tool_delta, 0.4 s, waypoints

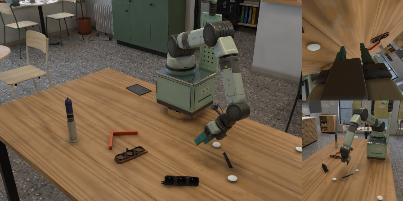R 208 797 1198, -57 78 26, -71 -31 -63, 46. Camera 883, -1 45 89, 100 1 0

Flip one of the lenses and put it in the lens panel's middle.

R498391491492478447500
